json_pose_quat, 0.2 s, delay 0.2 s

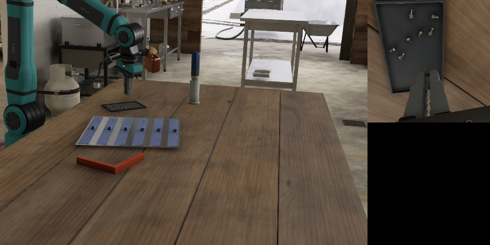R 526 -211 59, -5 14 -99, -63 76 14, 5. Base. Camera 667 -2103 502, 4 96 -29, 100 -3 3
{"arm": {"position": [0.526, -0.211, 0.059], "rotation": [0.002, -0.337, 0.938, 0.075], "gripper": 0.005}, "base": [0.000, 0.000, 0.000]}

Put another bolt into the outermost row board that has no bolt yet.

{"arm": {"position": [0.592, -0.295, 0.061], "rotation": [0.153, -0.296, 0.938, 0.092], "gripper": 0.000}}
